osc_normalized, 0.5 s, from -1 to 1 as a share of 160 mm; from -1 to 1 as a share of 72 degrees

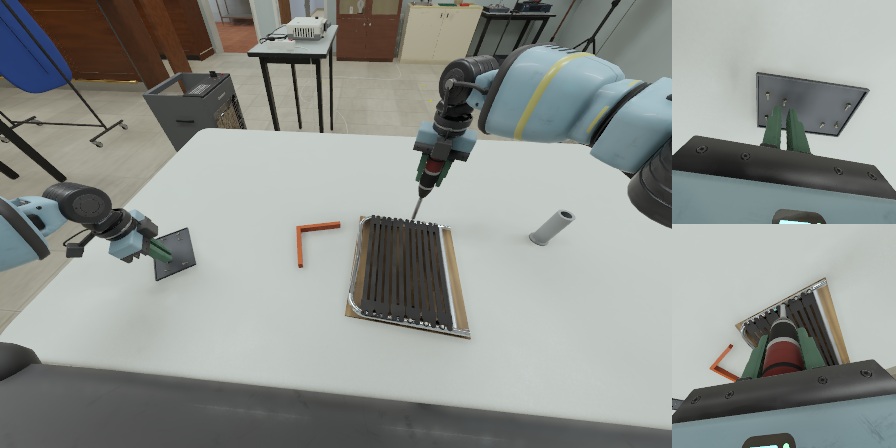R 654 -183 186, -3 1 -100, -34 -94 0, 37. L 473 475 36, 9 -15 -98, 86 51 0, 9. Base. Head 5 50. Camera 197 6 531, 64 5 -76, 8 -100 0

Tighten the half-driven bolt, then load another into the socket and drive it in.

[0.002, -0.009, -0.015, 0.000, 0.000, 0.000, 0.54, 0.004, -0.022, -0.086, 0.001, 0.000, 0.075, 0.83, 0.000, 0.000, 0.000, 0.000, 0.000]
